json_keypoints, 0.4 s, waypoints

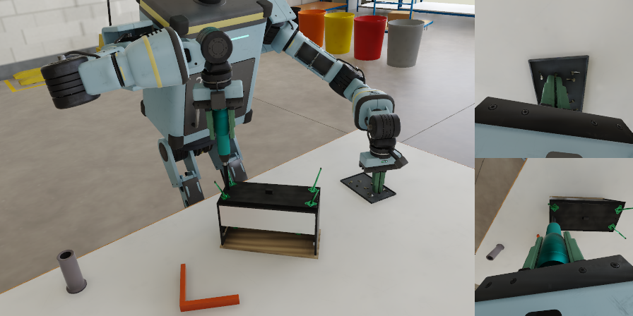R 407 -214 312, 2 -1 -100, 58 81 0, 36. L 539 245 15, 0 0 -100, -49 -87 0, 2. Base. Camera 1143 -685 716, -72 50 -48, 60 80 -7
{"right": {"points": [404.6, -212.3, 432.0, 390.3, -236.7, 312.0, 423.1, -190.8, 312.1]}, "left": {"points": [539.5, 244.9, 135.0, 534.0, 235.6, 15.0, 544.7, 254.6, 15.0]}, "base": [0.0, 0.0, 0.000]}

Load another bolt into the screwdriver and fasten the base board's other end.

{"right": {"points": [405.4, -212.6, 428.4, 400.9, -221.9, 308.5, 412.6, -205.6, 308.4]}, "left": {"points": [540.0, 245.2, 134.2, 534.7, 236.8, 14.2, 544.4, 254.3, 14.2]}}
